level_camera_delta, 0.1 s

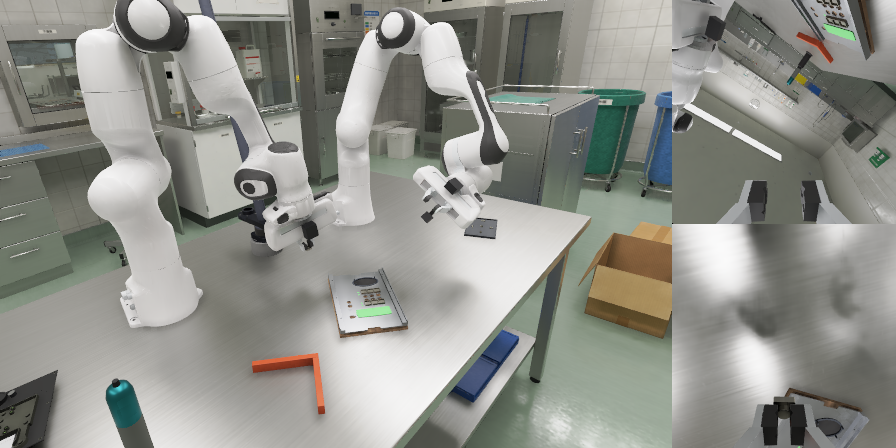R -104 487 968, 12 98 14, 82 -17 54, 9. L 230 385 968, -69 0 -72, 59 57 -57, 25. Camera 585, -2 41 91, 100 5 0

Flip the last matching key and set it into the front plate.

R509484489509516495491 L500500500500500500500
